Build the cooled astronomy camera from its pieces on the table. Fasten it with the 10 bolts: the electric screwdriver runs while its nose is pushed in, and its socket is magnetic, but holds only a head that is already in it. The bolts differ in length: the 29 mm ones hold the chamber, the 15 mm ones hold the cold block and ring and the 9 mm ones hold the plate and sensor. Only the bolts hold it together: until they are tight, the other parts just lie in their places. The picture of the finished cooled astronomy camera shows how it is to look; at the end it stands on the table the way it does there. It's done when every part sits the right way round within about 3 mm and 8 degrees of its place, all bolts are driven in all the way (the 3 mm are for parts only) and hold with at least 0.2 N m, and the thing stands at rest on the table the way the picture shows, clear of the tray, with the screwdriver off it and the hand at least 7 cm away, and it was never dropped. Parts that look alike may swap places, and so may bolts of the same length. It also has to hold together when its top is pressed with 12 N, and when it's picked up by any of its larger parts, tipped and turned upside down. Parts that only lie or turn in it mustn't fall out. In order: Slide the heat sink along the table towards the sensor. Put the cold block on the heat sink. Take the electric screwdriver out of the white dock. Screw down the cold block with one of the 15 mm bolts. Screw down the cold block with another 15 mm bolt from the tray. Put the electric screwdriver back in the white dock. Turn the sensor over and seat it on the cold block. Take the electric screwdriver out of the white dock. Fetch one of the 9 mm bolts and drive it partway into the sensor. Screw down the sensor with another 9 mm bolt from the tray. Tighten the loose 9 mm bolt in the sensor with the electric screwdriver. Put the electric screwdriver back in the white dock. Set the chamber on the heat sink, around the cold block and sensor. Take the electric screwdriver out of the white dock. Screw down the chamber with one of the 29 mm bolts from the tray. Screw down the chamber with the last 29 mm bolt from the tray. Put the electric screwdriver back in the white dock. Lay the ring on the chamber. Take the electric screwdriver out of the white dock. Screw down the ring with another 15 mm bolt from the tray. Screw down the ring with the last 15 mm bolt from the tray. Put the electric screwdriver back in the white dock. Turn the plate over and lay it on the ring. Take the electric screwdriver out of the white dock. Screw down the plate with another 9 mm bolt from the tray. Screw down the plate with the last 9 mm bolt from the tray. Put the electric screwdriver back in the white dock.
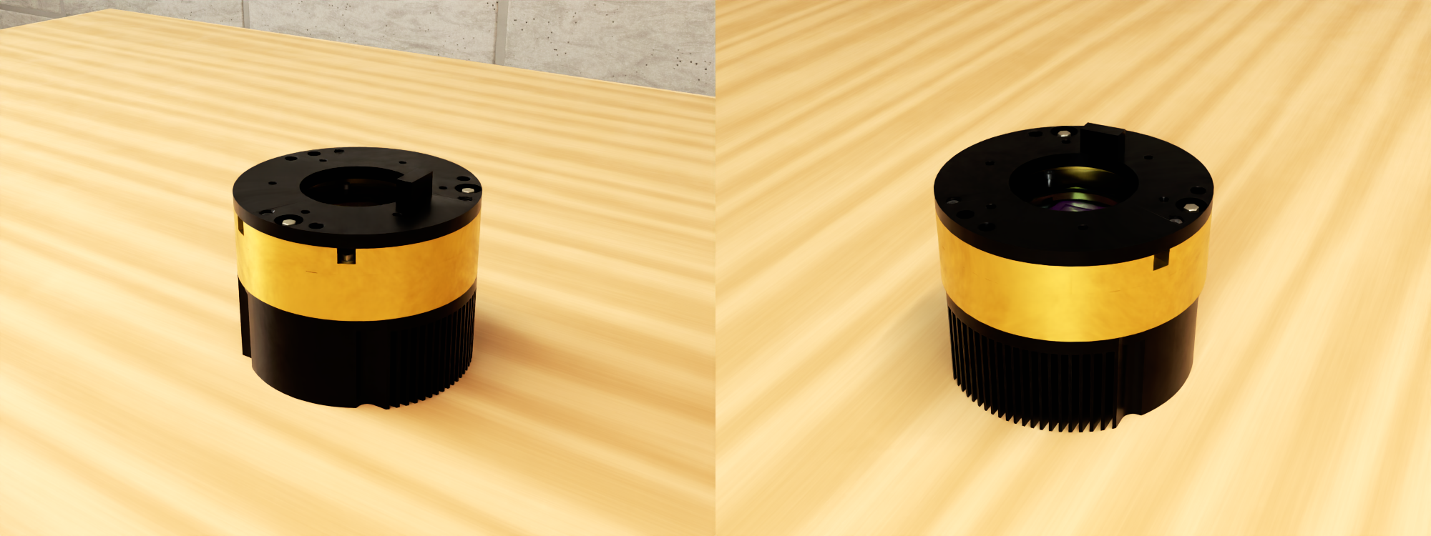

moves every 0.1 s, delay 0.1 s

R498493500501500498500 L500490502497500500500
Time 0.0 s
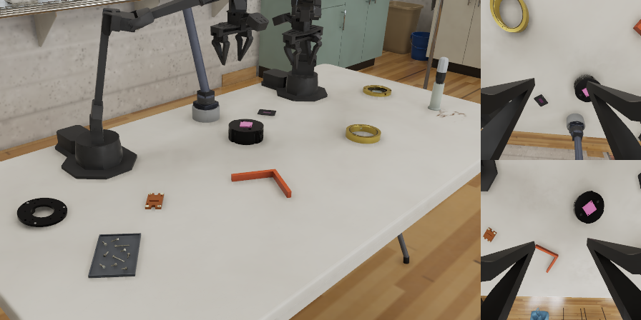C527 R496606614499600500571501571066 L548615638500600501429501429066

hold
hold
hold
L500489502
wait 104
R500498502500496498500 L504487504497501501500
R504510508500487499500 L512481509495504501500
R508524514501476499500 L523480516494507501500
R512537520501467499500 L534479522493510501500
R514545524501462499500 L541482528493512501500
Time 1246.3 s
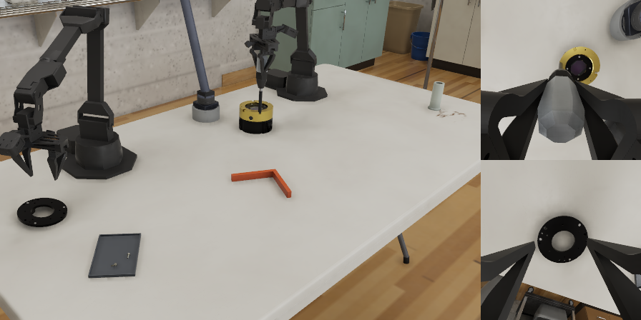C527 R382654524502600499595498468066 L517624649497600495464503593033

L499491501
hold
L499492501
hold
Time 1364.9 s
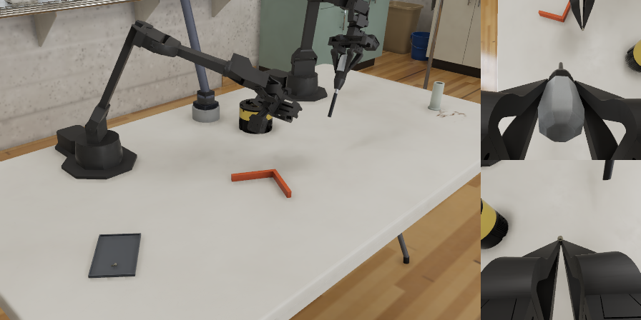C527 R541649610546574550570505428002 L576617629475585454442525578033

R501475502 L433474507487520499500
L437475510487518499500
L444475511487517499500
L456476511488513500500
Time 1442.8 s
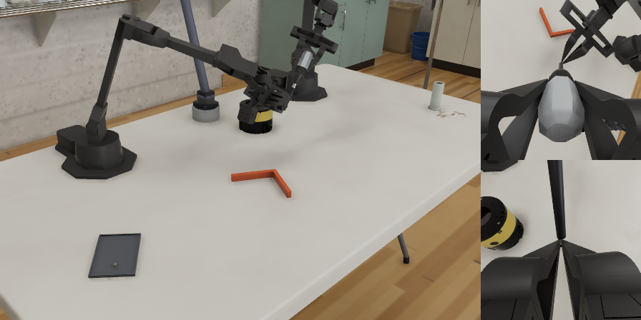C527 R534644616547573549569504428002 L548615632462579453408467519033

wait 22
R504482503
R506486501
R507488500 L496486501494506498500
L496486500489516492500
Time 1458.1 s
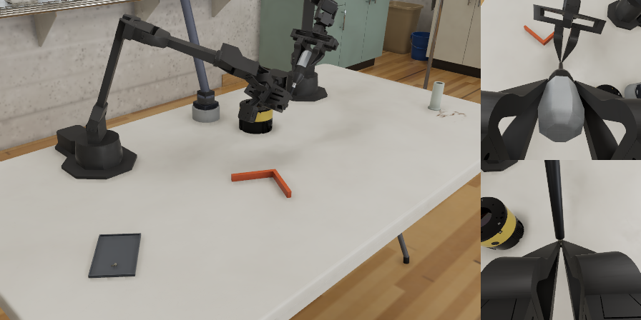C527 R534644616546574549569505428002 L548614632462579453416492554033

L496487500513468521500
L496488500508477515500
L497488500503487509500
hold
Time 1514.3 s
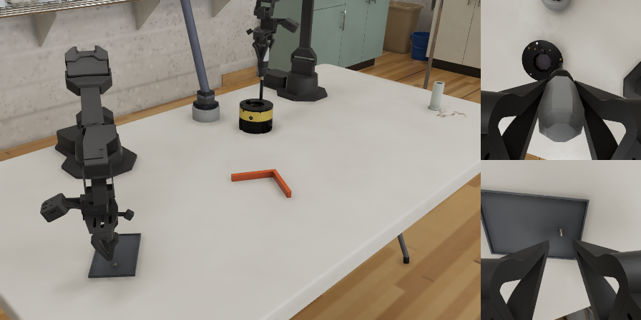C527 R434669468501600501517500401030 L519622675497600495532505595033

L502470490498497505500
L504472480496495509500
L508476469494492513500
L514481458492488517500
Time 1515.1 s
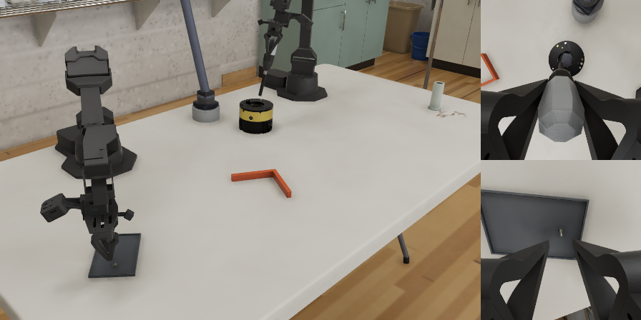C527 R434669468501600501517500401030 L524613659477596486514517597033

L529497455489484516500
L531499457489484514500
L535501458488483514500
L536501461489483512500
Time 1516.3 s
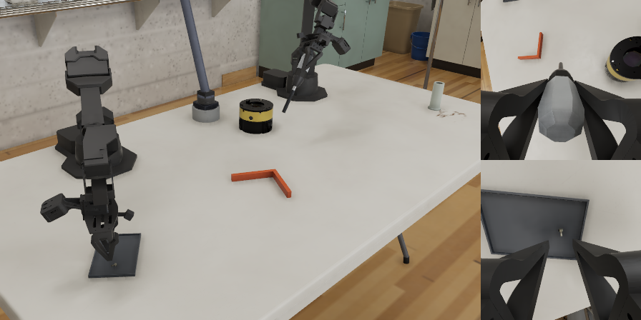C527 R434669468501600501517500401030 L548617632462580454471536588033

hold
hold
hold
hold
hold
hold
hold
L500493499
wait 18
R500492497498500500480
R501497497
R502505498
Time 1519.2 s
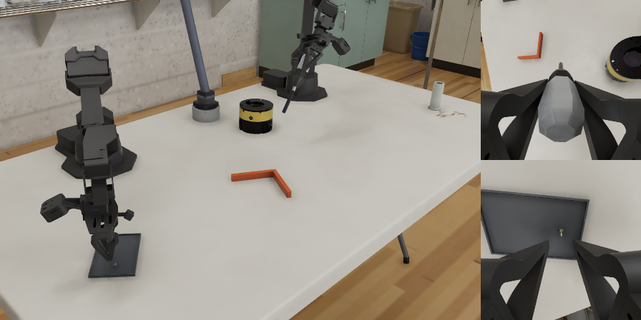C527 R434669468501600501517500401026 L548617632462580454470536588033

R504510498498501500500
R504513500499501500500
R504510500
hold
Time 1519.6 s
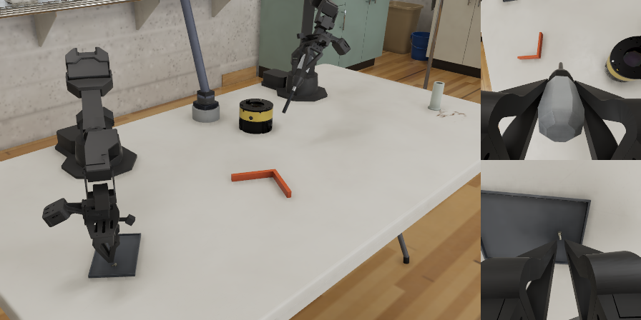C527 R434673468501600500516500401010 L548617632462580454470536588033

hold
hold
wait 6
R502500499
R502502499
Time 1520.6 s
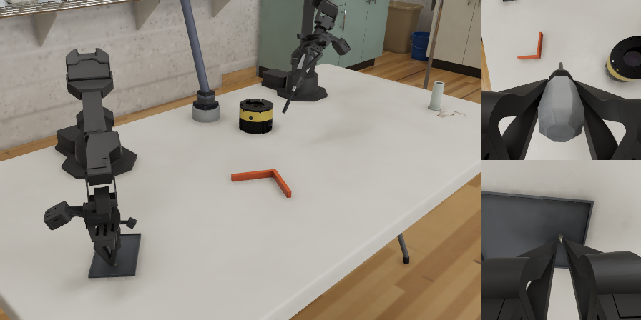C527 R435674468501600500516500401010 L548617632462580455470536588033

R502504500
R502504500
hold
hold
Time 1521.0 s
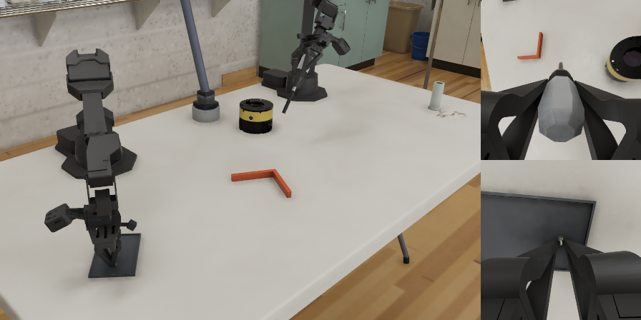C527 R435676468501600500516500401010 L548617632462580455470536588033

hold
hold
R502498499
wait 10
R503492497498500499500
R503485495496500499500
R503484495
R503484495496500499490
hold
hold
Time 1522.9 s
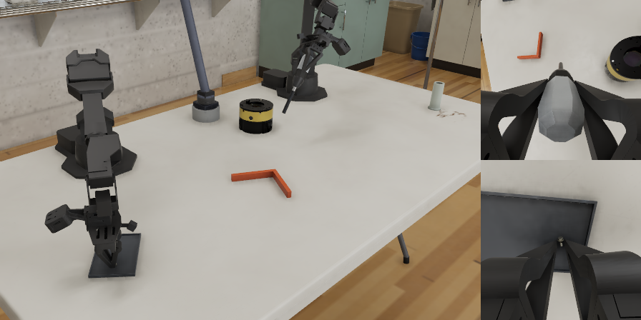C527 R435676468501600500516500401009 L548617632462580455470536589033

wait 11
R503484495
hold
hold
hold
hold
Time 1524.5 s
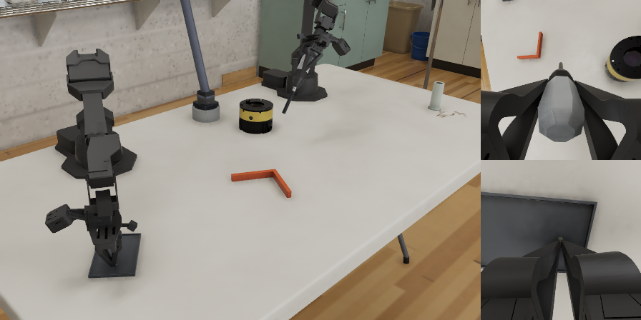C527 R435676468501600500516500401002 L548617632462580455470536589033

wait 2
R504476494
R505464492494500498500
R509455492494499497500
R513450494
R524449498493498495500
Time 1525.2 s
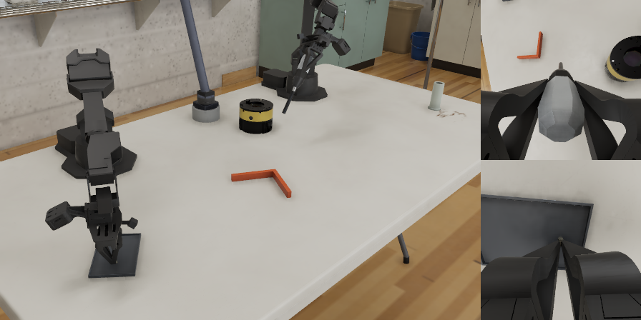C527 R436673468501600500516500401002 L548617632462580455470536589033

R538453503493496493500
R552461510493494491500
R561468517494492490500
R567472523495492489500
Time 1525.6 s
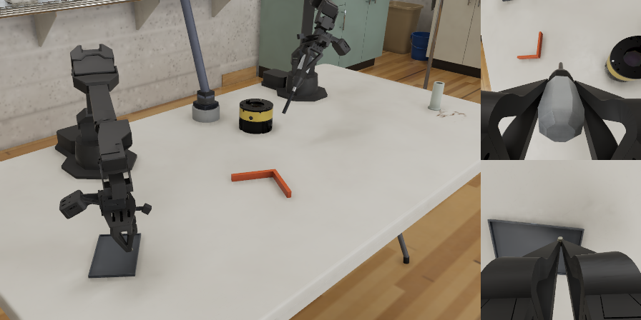C527 R446667470506600499520498402002 L548617632462580455470536589033

R569473526496491489500
R568473528496492489500
R565474528497492489500
R563474531497493489500
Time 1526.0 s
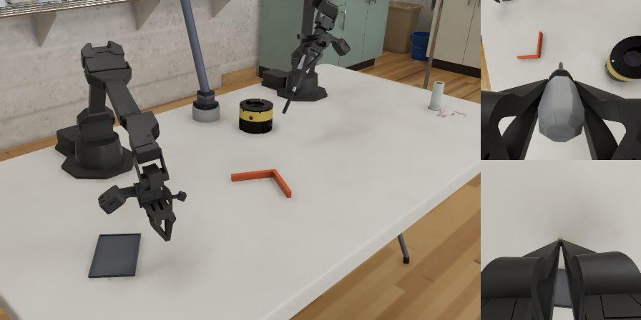C527 R466665479516599500528496404002 L548617632462580455470536589033

R563474535497492489500
R564474540498492488500
R564473544498492488500
R562472546498492488500
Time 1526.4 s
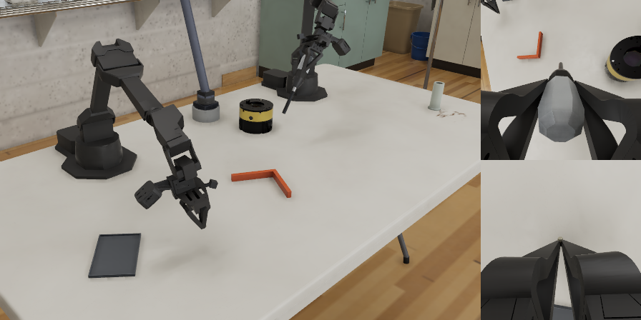C527 R484665490524597504535495407002 L548617632462580455470536589033

R558470547499493488500
R555468549499493488500
R553467552500493488500
R552467555500493488500
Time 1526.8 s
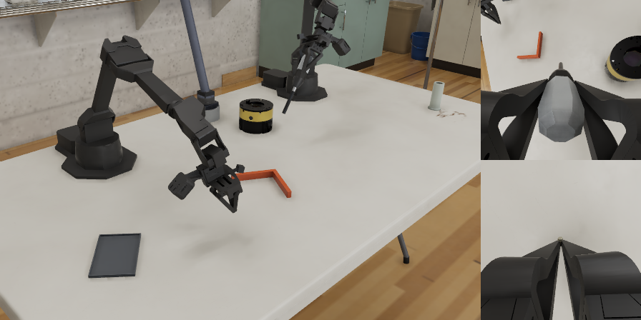C527 R501663505532594509542494409002 L548617632462580455470536589033

R552468557501493488500
R550469559502493489500
R547469561502493489500
R544469562502493489500
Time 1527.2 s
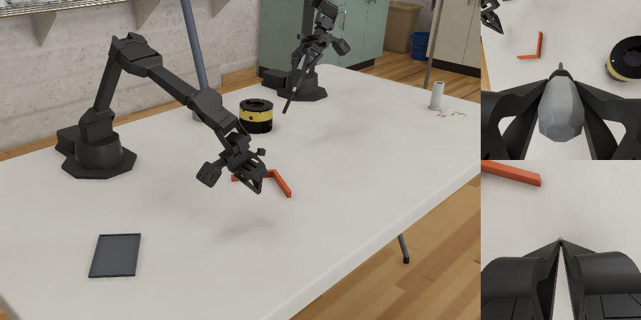C527 R516660523538591516548495413002 L548617632462580455470536589033

R540469562503493489500
R537470564503493489500
R534471567504494489500
R532471570504494489500
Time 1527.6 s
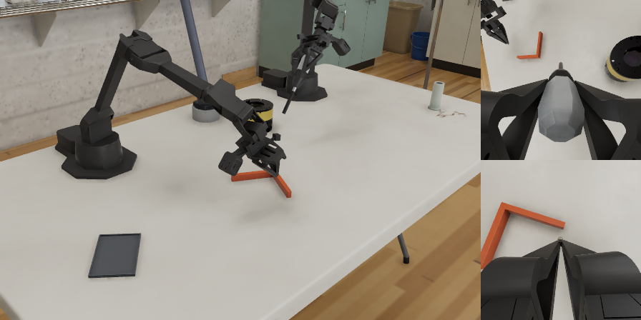C527 R527658542543587524555496416002 L548617632462580455470536589033

R530470572505494489500
R526469570505494490500
R522469567505494490500
R519467566505494491500
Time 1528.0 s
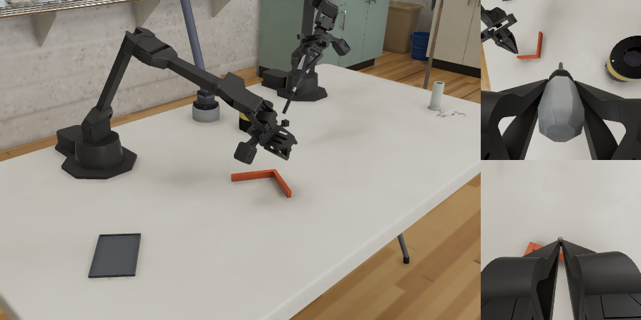C527 R535657564546583533560499420002 L548617632462580455470536589033

R517465568506494491500
R514463571507494491500
R511463573507494491500
R508464570506495492500
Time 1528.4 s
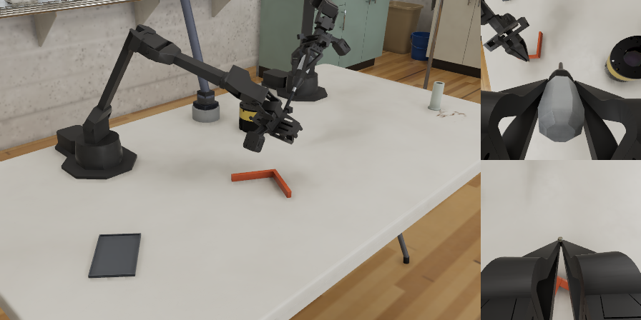C527 R540654585547578542565502424002 L548617632462581455470536589033

R505465565505496493500
R503465554504497493500
R501466542
R500467530
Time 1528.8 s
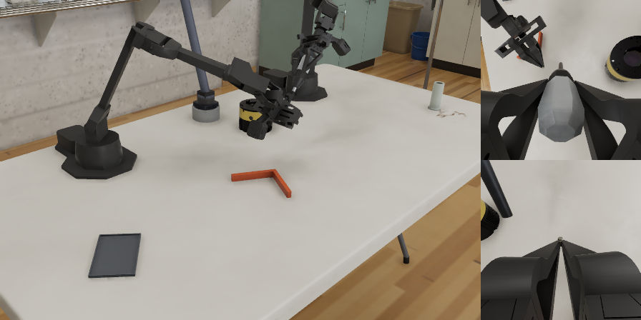C527 R541651604546574548568505427002 L548617632462581455470536589033

R500469521501499495500
R500471514
hold
hold
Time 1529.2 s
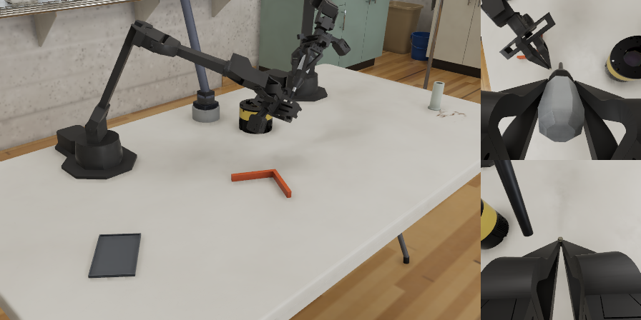C527 R541649610546574550569505428002 L548617632462581455470536589033

hold
hold
R502473502500500494500
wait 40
R501474502
R497474506
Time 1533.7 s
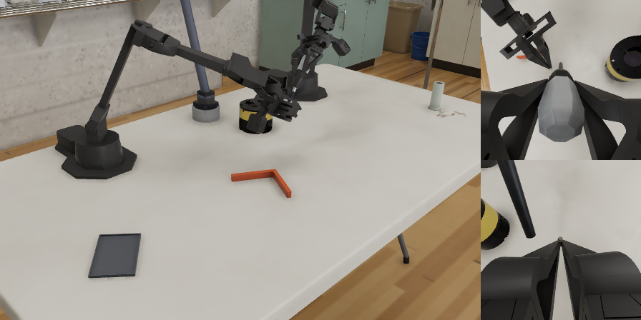C527 R541649610546574550569505428002 L548618632462581455470536589033

R492474511
R488476514
R486477516
R487478514
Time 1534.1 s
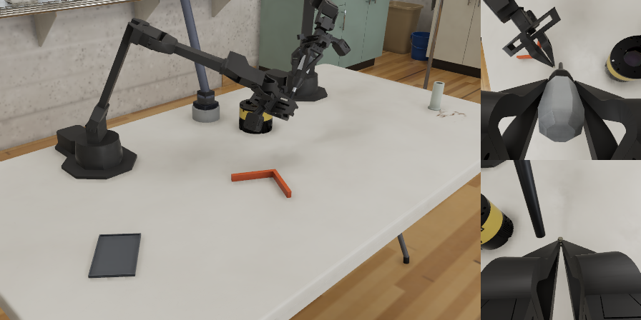C527 R538649613546574550569505428002 L548618632462581455470536589033

R489478512
R493478509
hold
hold
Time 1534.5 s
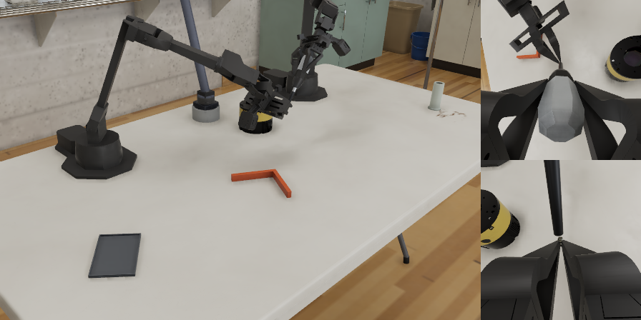C527 R534649616546574549569505428002 L548618632462581455470536589033

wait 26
R502479501
R502483501
R503487501
hold
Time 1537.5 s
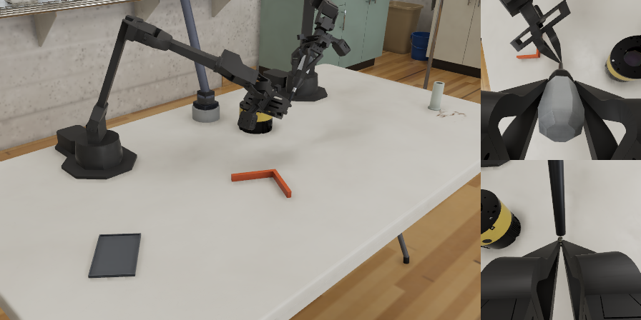C527 R534649616546573550569505428002 L548618632462581455470535589033

hold
R501487501
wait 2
R501487501
hold
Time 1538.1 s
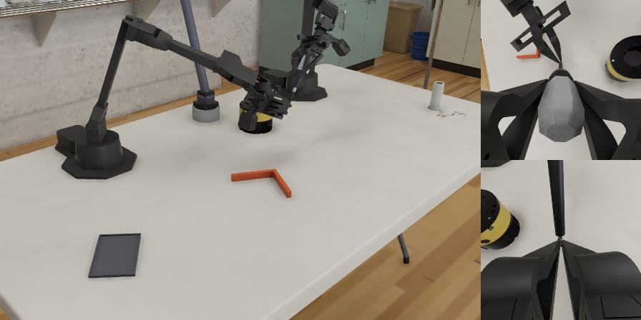C527 R535649616547573550569504428002 L548618632462581455470535589033

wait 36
R503488502
R505489502
hold
hold
hold
hold
hold
hold
hold
hold
hold
hold
hold
hold
hold
hold
hold
hold
hold
hold
hold
hold
hold
R504490500
R504491499
hold
hold
hold
hold
hold
hold
hold
hold
hold
hold
hold
hold
hold
hold
hold
hold
hold
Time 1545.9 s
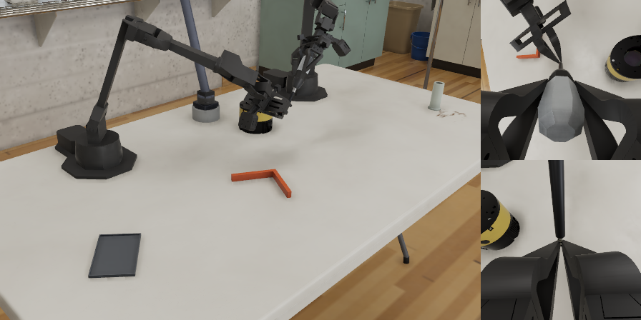C527 R535649617548572550570503428002 L548618632462581455470535589033

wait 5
R504490500
R504487502
R504484503
R503484504
L499488500498496503500
L499488500503486509500
R503485503 L499488500509476515500
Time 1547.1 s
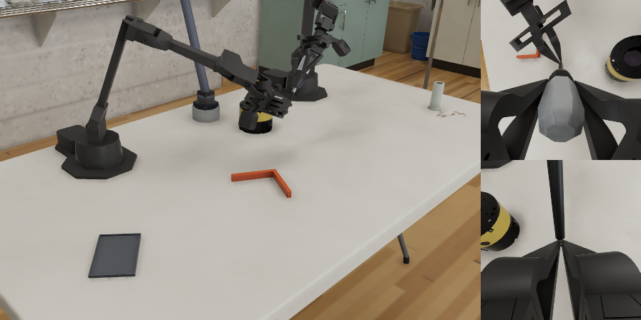C527 R535649617548573549569504428002 L548618632462581455470535589033

L499488500512469519500
L499488500514466520500
L499488500514465521500
L499488500514465521500
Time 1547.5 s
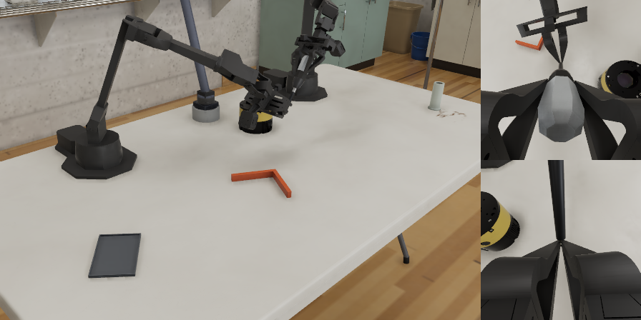C527 R535649617548573549569504428002 L548618632462581455439515578033

L499488499514465521500
L499488499514465521500
L499489499514465521500
L499489499513468519500
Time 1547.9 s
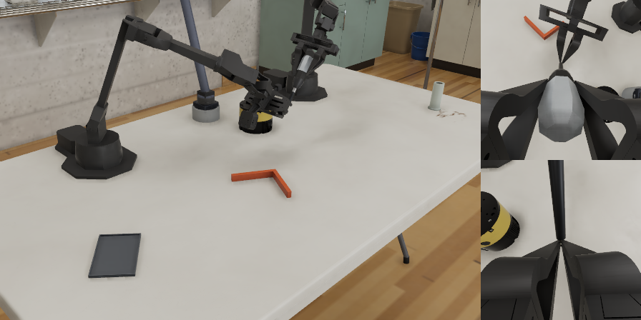C527 R535649617548573549569503428002 L548618632462581455413486548033

L499489499508478513500
hold
R503485502501500497500 L499489499499496503500
hold
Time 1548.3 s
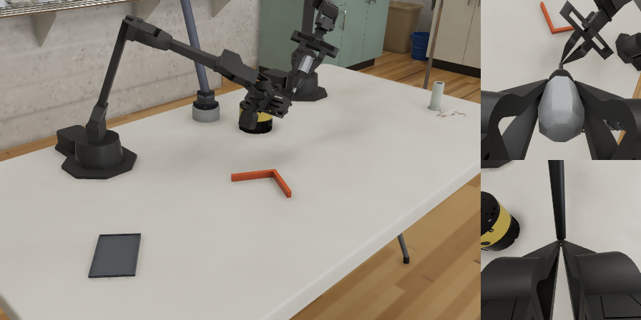C527 R535649617548573549569503428002 L548618632462581455408467519033

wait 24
R503486502
R504487500
R505488500 L499489499494506497500
L499489500489517491500
L498489500484528485500
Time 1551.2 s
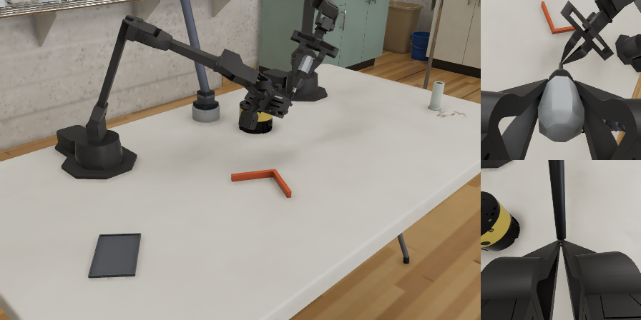C527 R535649617548573549569503428002 L548618632462581455408467519033

L498489500481533482500
L498488500480535481500
L498488500480535481500
L498488500480535481500
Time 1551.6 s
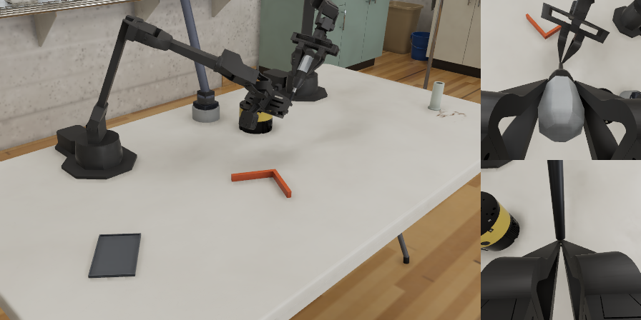C527 R535649617548573549569503428002 L548618632462580455416490553033

L498488500480535481500
L498488500480535481500
R504489500 L498488500480534481500
L498488500484527485500
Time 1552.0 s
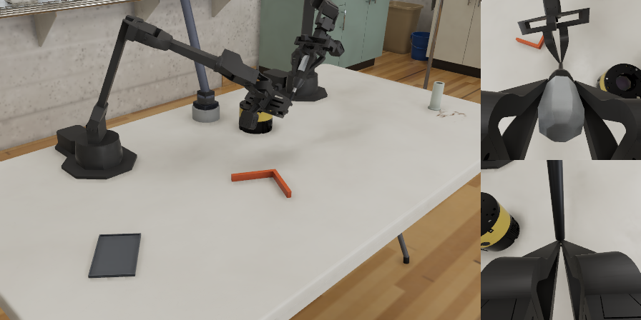C527 R535648617548573549569504428002 L548618632462580455445519581033

L498488500489517491500
hold
hold
hold
